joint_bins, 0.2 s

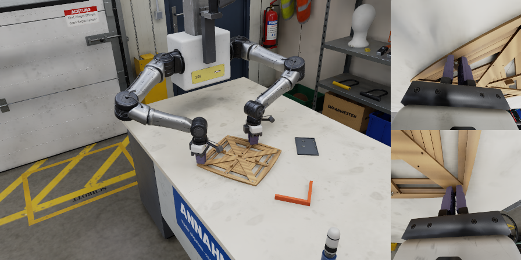R joints 78 56 -100 110 -104 74 -160, 464 -282 27, -1 0 -100, 60 -80 -1, 6. L joints 84 17 -108 98 81 -72 156, 470 13 27, 0 0 -100, 95 -31 0, 13. Torso joints 257. Base. Camera 1524 -851 896, -77 40 -51, 49 87 -6

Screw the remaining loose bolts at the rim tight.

128 128 128 128 128 128 128 17 128 128 128 128 128 128 128 17 128 128 128 128
